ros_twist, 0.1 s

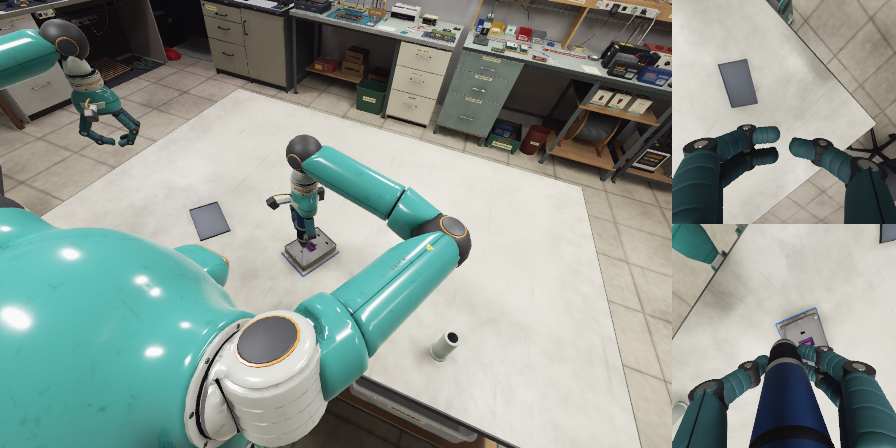R 408 -87 948, 1 1 -100, 71 70 2, 27, tips 0 -23 145, 12 21 146, -12 22 146. L 378 420 1052, -1 1 -100, -64 77 1, 9, tips 0 14 129, 12 -12 130, -12 -12 130. Base. Camera -33 -307 1530, 64 20 -74, 38 -92 8

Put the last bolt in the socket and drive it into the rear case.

right_twist: {linear: {x: 0.000, y: 0.000, z: 0.000}, angular: {x: 0.00, y: 0.00, z: 0.00}}
right_gripper: {position: 0.012}
right_thumb: {thumb_x: 0.000, thumb_y: 0.000, thumb_z: 0.000}
right_index: {index_x: 0.000, index_y: 0.000, index_z: 0.000}
right_middle: {middle_x: 0.000, middle_y: 0.000, middle_z: 0.000}
left_twist: {linear: {x: 0.000, y: 0.000, z: 0.000}, angular: {x: 0.00, y: 0.00, z: 0.00}}
left_gripper: {position: 0.009}
left_thumb: {thumb_x: 0.000, thumb_y: 0.000, thumb_z: 0.000}
left_index: {index_x: 0.000, index_y: 0.000, index_z: 0.000}
left_middle: {middle_x: 0.000, middle_y: 0.000, middle_z: 0.000}
cmd_vel: {linear: {x: 0.000, y: 0.000}, angular: {z: 0.00}}
